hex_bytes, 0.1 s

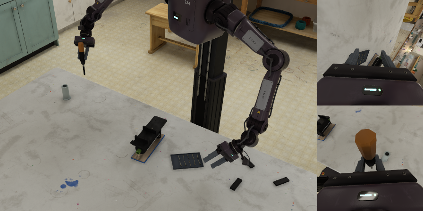R -425 1093 1873, -9 64 -76, -99 0 11, 28. L 247 1233 1186, -79 60 -12, -55 -79 -28, 66. Base. Camera 1332, 1 61 79, 100 -1 0

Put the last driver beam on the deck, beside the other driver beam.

800800800800800800FEF8727B87DD84A88C61C4A6800800800
